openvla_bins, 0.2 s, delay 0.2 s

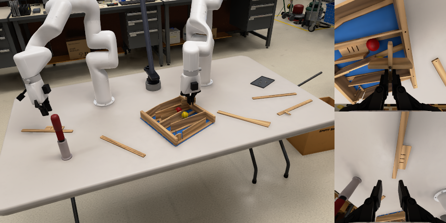R -591 -12 1342, 18 86 48, -1 -48 88, 35. L 122 -63 1442, 3 84 54, 94 -20 26, 7. Camera 833, -4 -84 -53

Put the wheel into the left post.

101 136 143 131 130 139 100 128 128 128 128 128 128 0
